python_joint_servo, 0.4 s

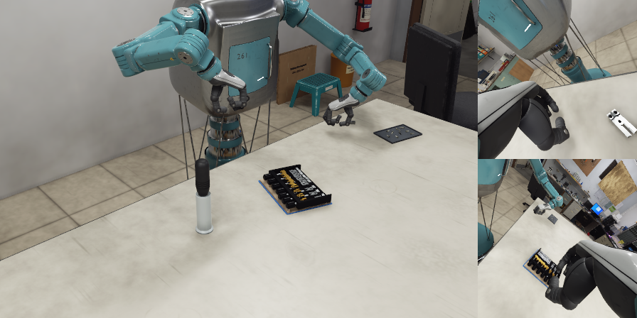R joints 84 70 -55 80 113 -89 -58, 495 -406 268, 1 0 -100, 34 94 0, 7, tips 18 31 107, 18 63 108, 6 44 74. L joints 57 36 -59 85 93 -94 -97, 422 178 17, 0 -1 -100, 74 67 0, 5, tips 18 -32 106, 18 -62 108, 6 -43 74. Torso joints 259. Base. Camera 1448 -1246 823, -65 59 -48, 67 74 0
right.servo_j([1.463, 1.218, -0.965, 1.405, 1.975, -1.560, -1.005])
right.gripper.move(0.007)
right.move_thumb(0.018, 0.031, 0.107)
right.move_index(0.018, 0.063, 0.108)
right.move_middle(0.006, 0.044, 0.074)
left.servo_j([0.988, 0.624, -1.024, 1.476, 1.625, -1.643, -1.696])
left.gripper.move(0.005)
left.move_thumb(0.018, -0.032, 0.106)
left.move_index(0.018, -0.062, 0.108)
left.move_middle(0.006, -0.043, 0.074)
torso.move(0.259)
base.move(0.000, 0.000, 0.000)

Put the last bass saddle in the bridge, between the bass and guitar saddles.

right.move_middle(0.007, 0.044, 0.074)
left.servo_j([0.993, 0.639, -1.035, 1.492, 1.605, -1.655, -1.672])
left.gripper.move(0.007)
left.move_thumb(0.018, -0.031, 0.107)
